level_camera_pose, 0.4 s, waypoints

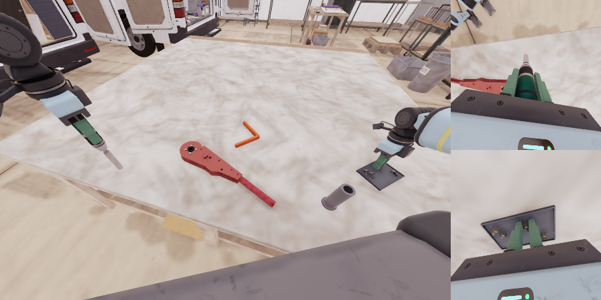R 619 497 351, 7 98 -17, 93 0 38, 13. L -347 270 284, 0 100 0, -79 0 61, 30. Base. Head -10 49. Camera 518, 0 76 65, 100 0 0
R655624338507598483593500538013 L413568321500600500421500561030 B500500500 E500500

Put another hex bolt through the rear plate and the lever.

R652613338506598483592502540000 L413567321500600500421500561000
